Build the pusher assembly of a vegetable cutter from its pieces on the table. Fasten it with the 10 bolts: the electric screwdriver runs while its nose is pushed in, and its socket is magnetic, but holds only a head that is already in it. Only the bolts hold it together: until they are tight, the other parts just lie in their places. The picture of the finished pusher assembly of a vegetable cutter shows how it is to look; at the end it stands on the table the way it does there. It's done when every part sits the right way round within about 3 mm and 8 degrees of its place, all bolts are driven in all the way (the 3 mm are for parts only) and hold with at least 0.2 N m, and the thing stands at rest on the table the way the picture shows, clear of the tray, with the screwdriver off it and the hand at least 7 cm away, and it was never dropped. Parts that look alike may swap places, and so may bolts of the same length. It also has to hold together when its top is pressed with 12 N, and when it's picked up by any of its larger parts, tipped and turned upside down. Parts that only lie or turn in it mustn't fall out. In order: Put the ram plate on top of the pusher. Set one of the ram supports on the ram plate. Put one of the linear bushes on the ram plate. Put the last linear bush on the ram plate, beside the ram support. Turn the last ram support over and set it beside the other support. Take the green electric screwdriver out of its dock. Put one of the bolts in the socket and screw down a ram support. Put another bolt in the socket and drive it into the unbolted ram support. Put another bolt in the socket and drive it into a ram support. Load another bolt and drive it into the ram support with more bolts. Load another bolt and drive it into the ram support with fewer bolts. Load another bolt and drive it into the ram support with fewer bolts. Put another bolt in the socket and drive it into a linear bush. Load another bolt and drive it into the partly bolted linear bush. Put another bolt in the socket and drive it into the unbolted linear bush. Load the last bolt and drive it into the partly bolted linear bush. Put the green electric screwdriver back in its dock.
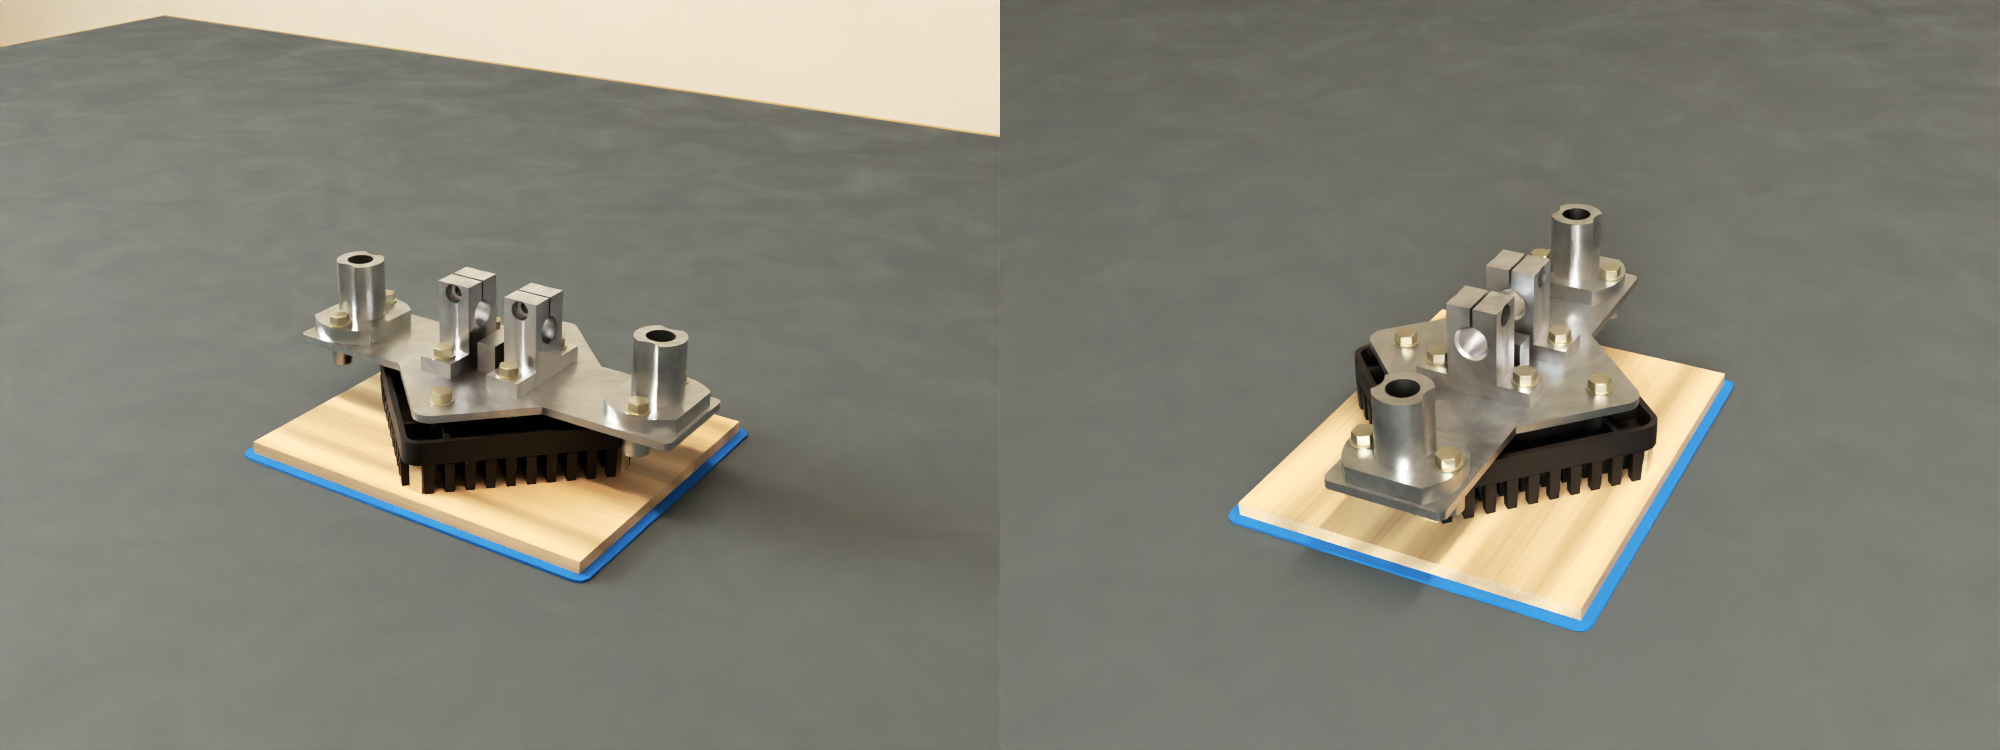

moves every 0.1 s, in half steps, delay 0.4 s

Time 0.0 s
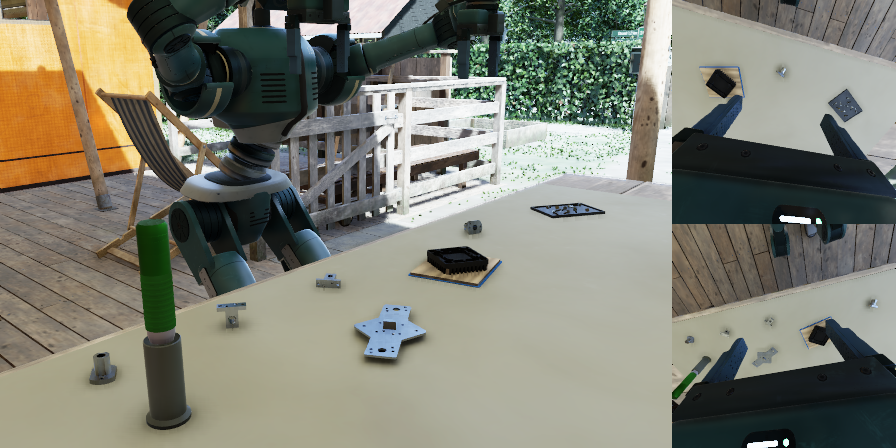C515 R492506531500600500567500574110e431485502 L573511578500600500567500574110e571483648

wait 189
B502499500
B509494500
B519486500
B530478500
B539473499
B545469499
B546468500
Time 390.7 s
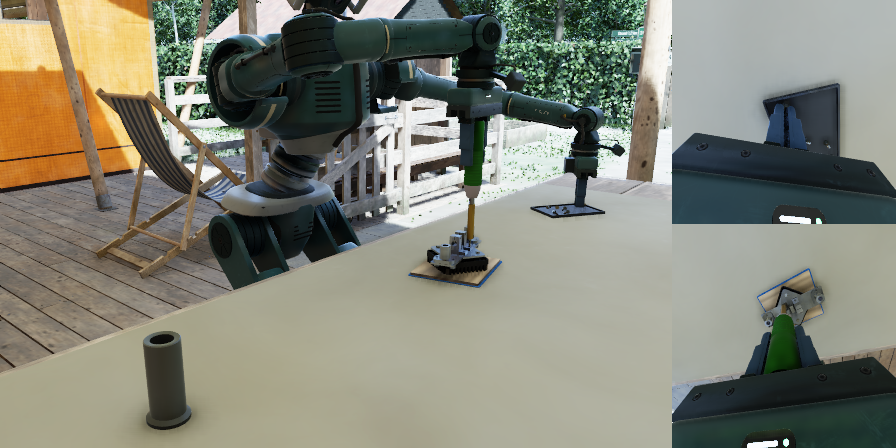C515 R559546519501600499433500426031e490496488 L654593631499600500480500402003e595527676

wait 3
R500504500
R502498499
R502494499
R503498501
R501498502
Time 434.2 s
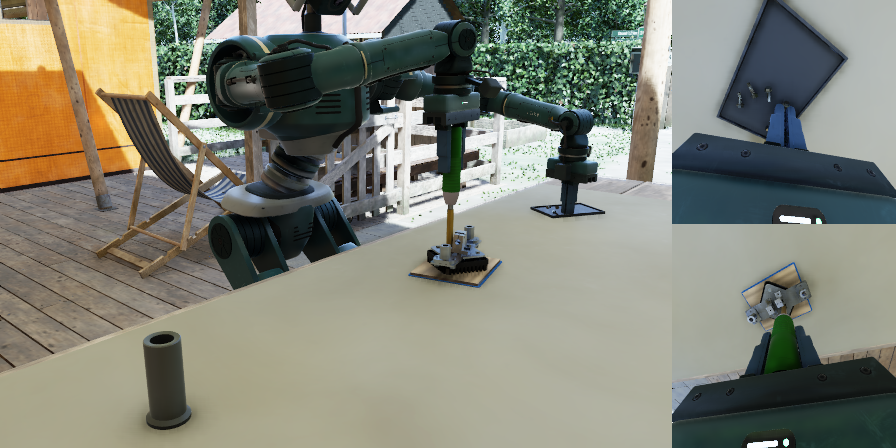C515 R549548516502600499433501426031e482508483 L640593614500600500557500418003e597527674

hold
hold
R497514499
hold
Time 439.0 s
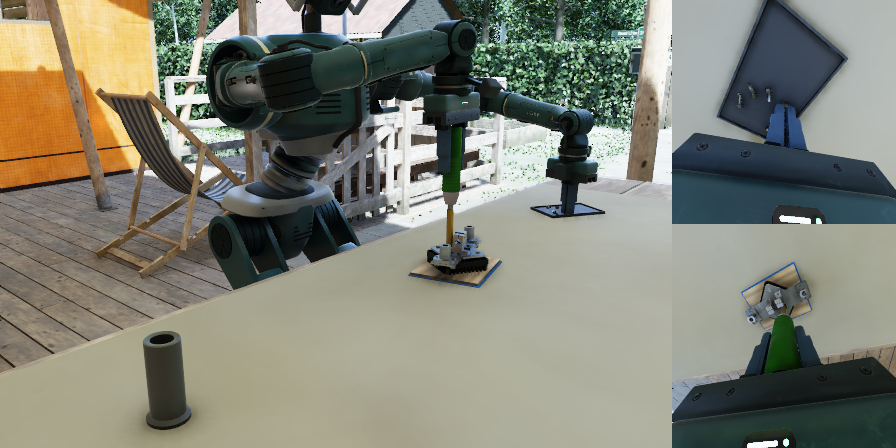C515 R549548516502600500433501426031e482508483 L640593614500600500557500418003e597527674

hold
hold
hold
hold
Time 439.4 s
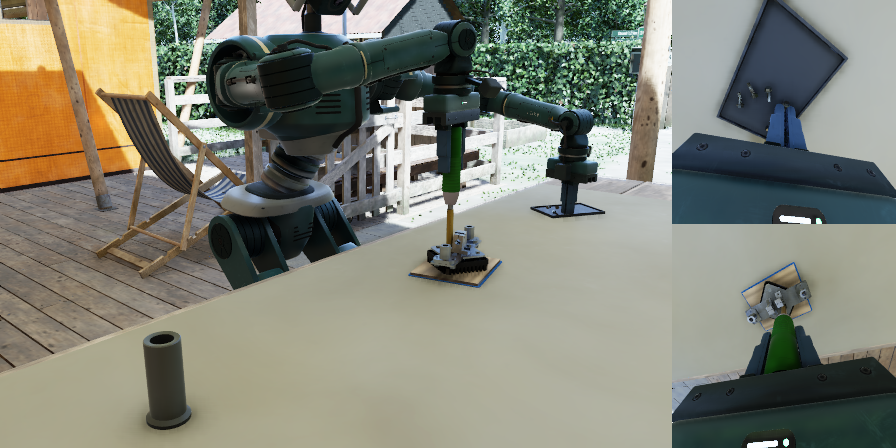C515 R549548516502600500433501426031e482508483 L640593614500600500557500418003e597527674

hold
hold
hold
hold
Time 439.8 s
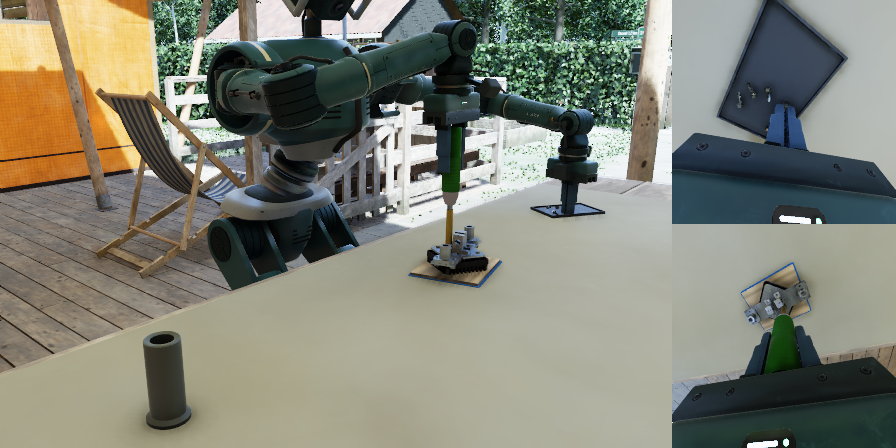C515 R549548516501600499433500426031e484514483 L640593614500600500557500418003e597529674

hold
hold
hold
hold
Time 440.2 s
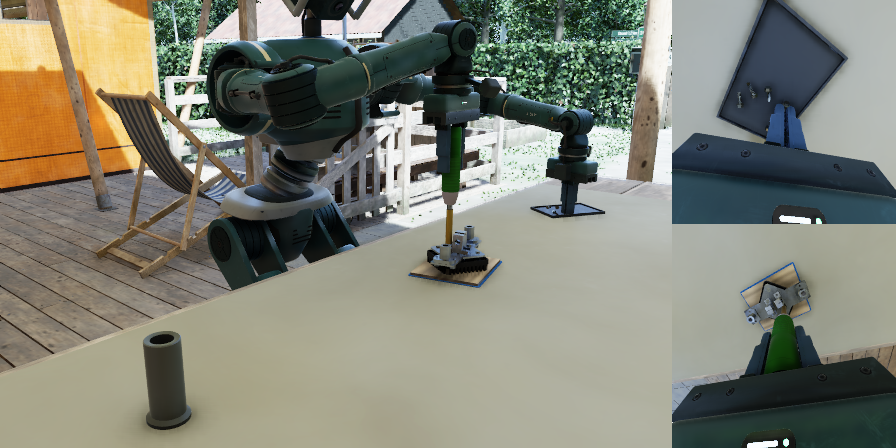C515 R549548516501600499433500426031e484514483 L640593614500600500557500418003e597529674

hold
hold
hold
hold
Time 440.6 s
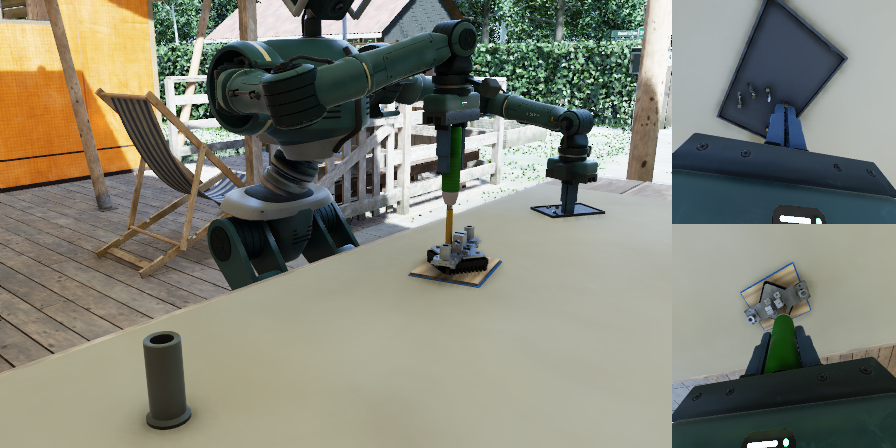C515 R549548516501600499433500426031e484514483 L640593614500600500557500418003e597529674

hold
hold
hold
hold
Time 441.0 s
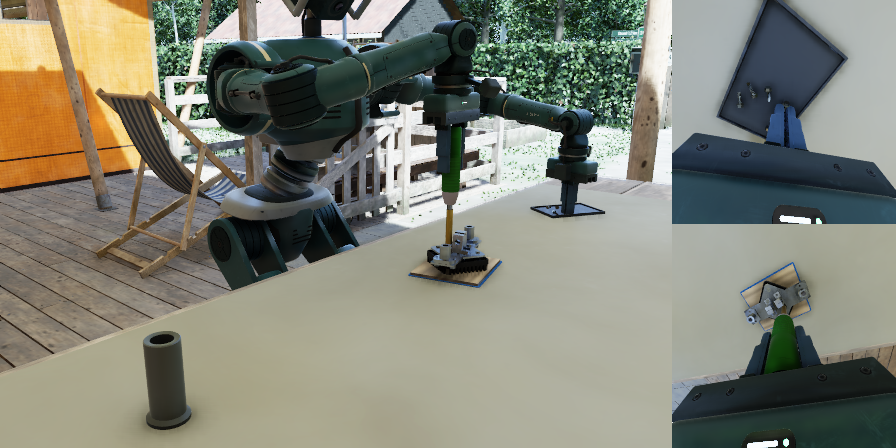C515 R549548516501600499433500426031e484514483 L640593614500600500557500418003e597529674

hold
hold
hold
hold
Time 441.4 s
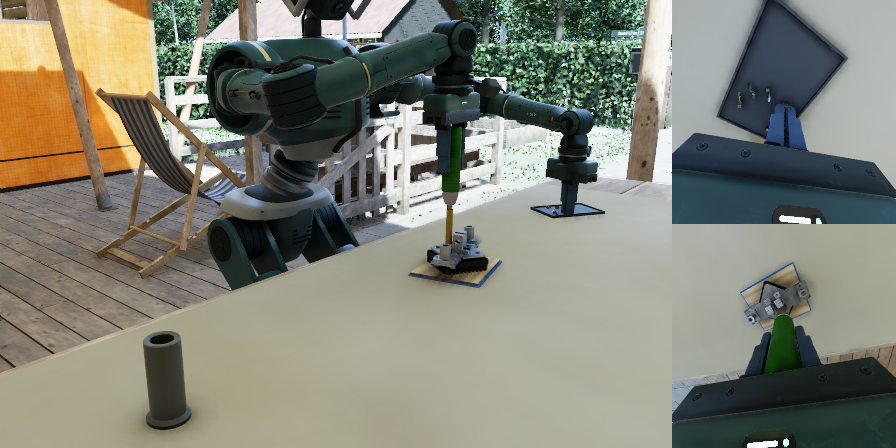C515 R549548516501600499433500426031e484514483 L640593614500600500557500418003e597529674

hold
hold
hold
hold
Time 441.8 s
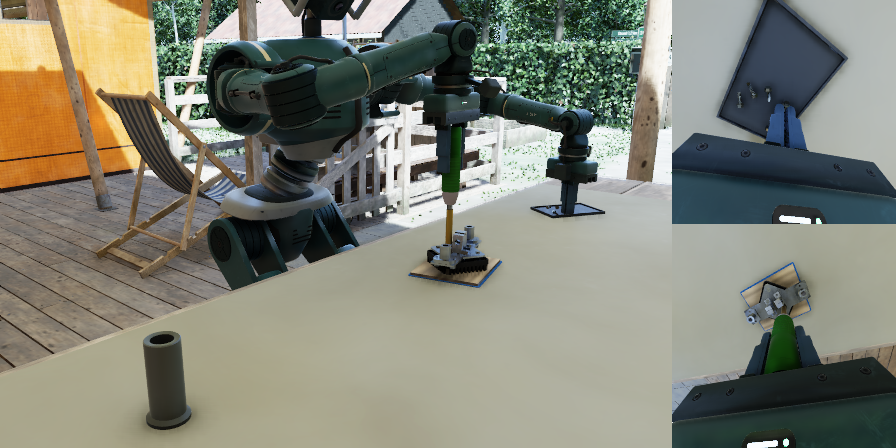C515 R549548516501600499433500426031e484514483 L640593614500600500557500418003e597529674

hold
hold
hold
hold
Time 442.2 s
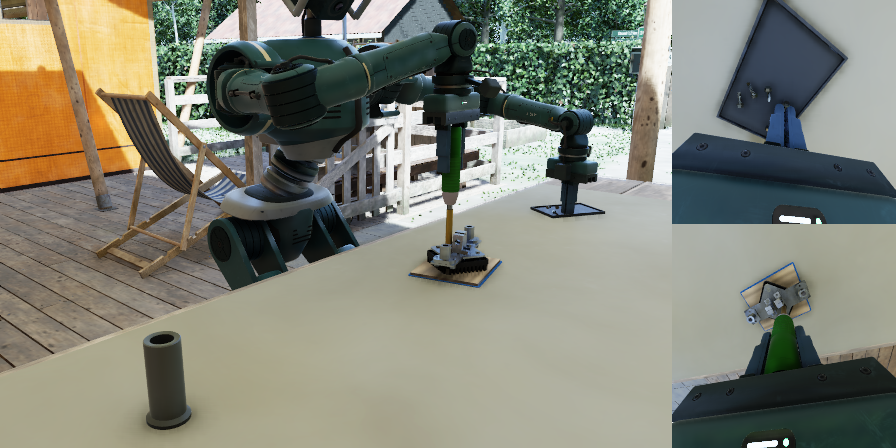C515 R549548516501600499433500426031e484514483 L640593614500600500557500418003e597529674

hold
hold
hold
hold
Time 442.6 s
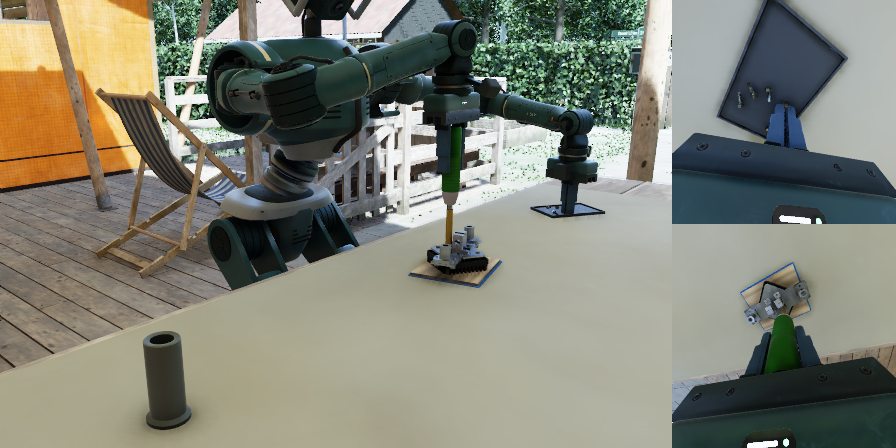C515 R549548516501600499433500426031e484514483 L640593614500600500557500418003e597529674

hold
hold
hold
hold
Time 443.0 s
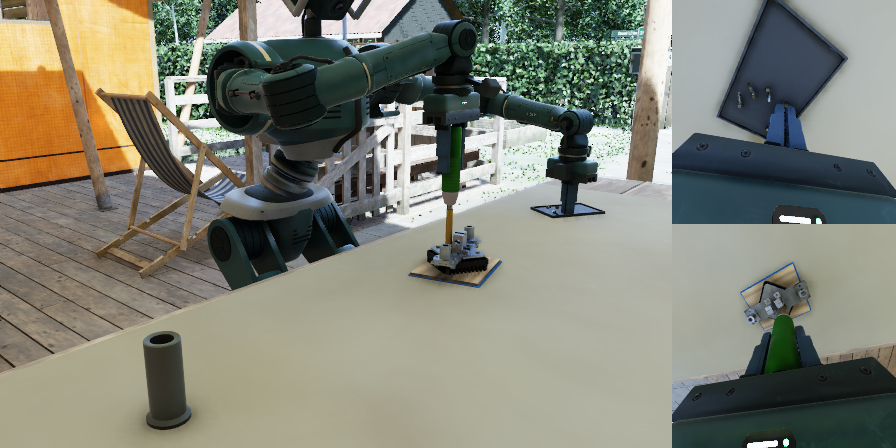C515 R549548516501600499433500426031e484514483 L640593614500600500557500418003e597529674

hold
hold
hold
hold
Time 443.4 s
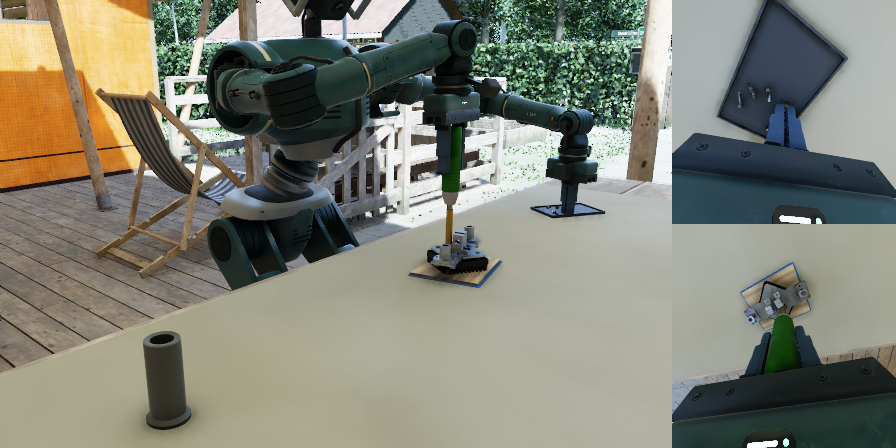C515 R549548516501600499433500426031e484514483 L640593614500600500557500418003e597529674

hold
hold
hold
hold
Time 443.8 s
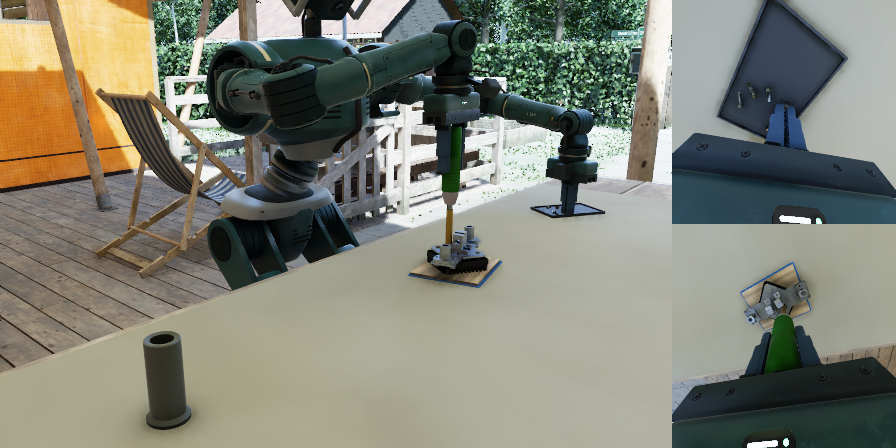C515 R549548516501600499433500426031e484514483 L640593614500600500557500418003e597529674

hold
hold
hold
hold
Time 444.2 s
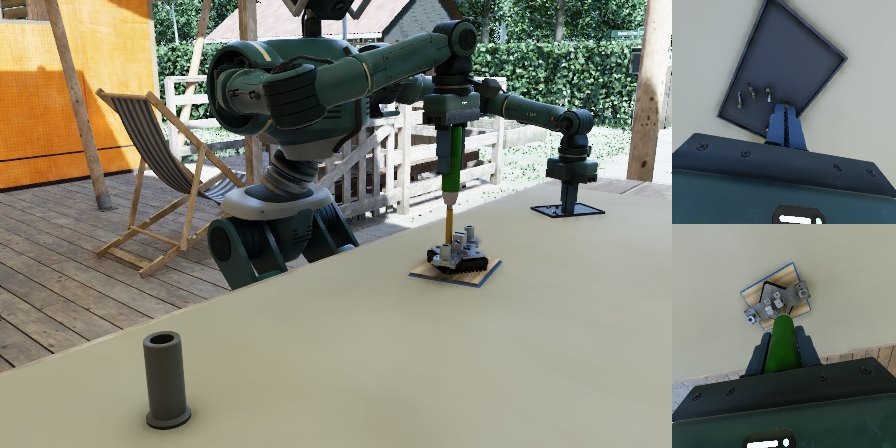C515 R549548516501600499433500426031e484514483 L640593614500600500557500418003e597529674

hold
hold
hold
hold
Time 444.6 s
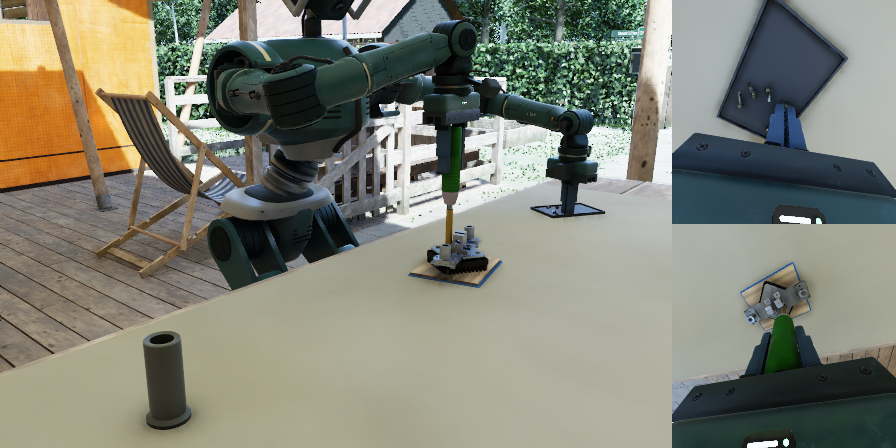C515 R549548516501600499433500426031e484514483 L640593614500600500557500418003e597529674

hold
hold
hold
hold
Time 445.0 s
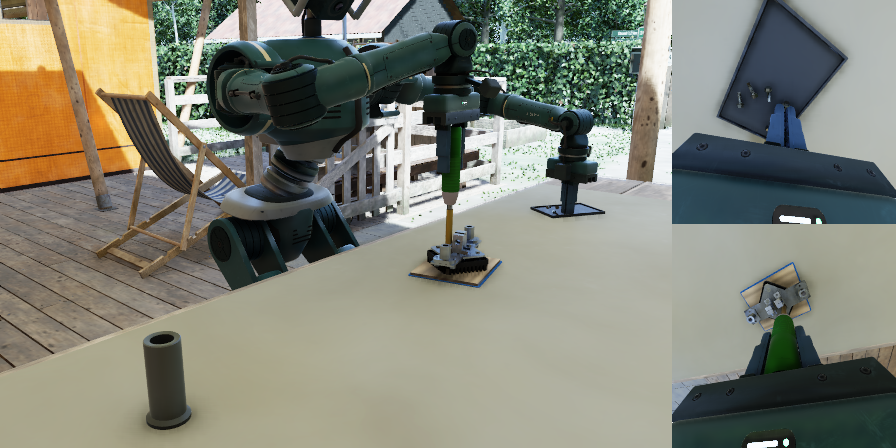C515 R549548516501600499433500426031e484514483 L640593614500600500557500418003e597529674

hold
hold
hold
hold
